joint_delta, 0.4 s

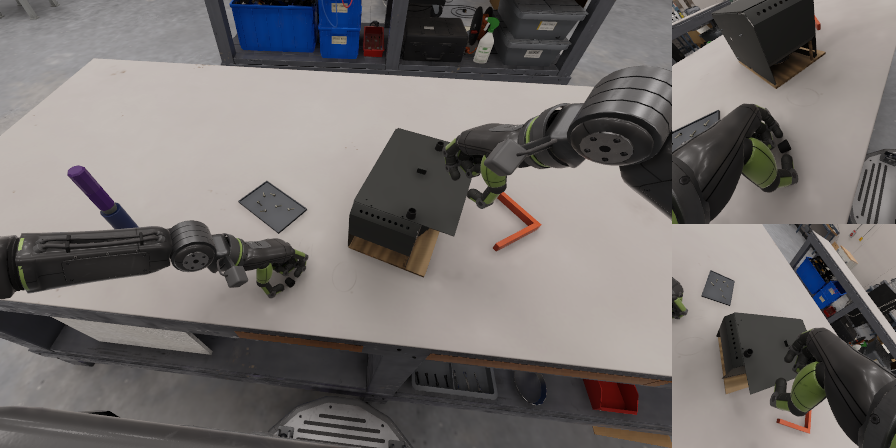R joints 65 51 -51 124 64 -82 34, 451 -151 241, 3 1 -100, 87 49 3, 15, tips 17 26 106, 18 67 108, 6 44 74, -10 40 66, -21 39 59. L joints 59 60 -96 112 69 -24 20, 378 134 1, -19 -29 -94, -77 63 -4, 16, tips 17 -25 106, 17 -69 108, 6 -44 74, -10 -40 66, -22 -39 59. Torso joints 395. Base. Head 6 53. Camera 96 8 596, 60 6 -80, 11 -99 0

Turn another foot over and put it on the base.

R500500500500500500500501t500500500i500500500m500500499r500500500l500500500 L495497499495497504498496t501495500i501505500m500500500r500500500l500500499 B500500500
